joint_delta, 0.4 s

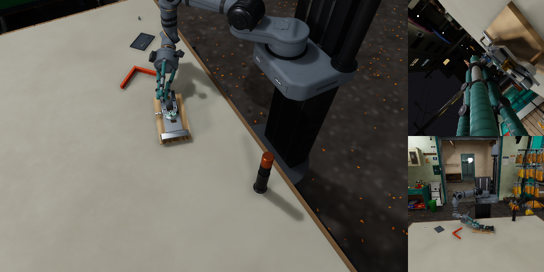R joints 43 14 81 94 33 97 -116, 509 -142 81, 50 85 -19, -9 -16 -98, 18. Torso joints 740. Base. Camera 744 729 1025, -25 -53 -81, -89 45 -2

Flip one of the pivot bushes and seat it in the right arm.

R498504497508506484502496
